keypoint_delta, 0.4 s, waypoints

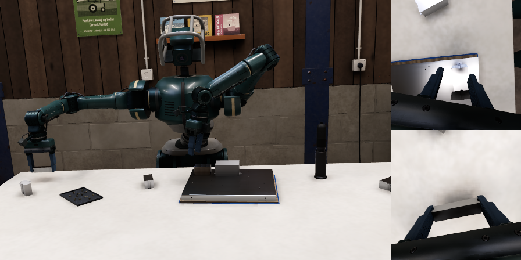R -641 471 1555, 3 100 -1, -99 3 11, 81. L -23 398 1459, -18 98 1, 45 7 89, 46. Base. Camera 1279, -1 21 98, 100 5 0

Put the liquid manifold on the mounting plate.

R562472482519486526548508471 L476466493457497480425466529 B500500500
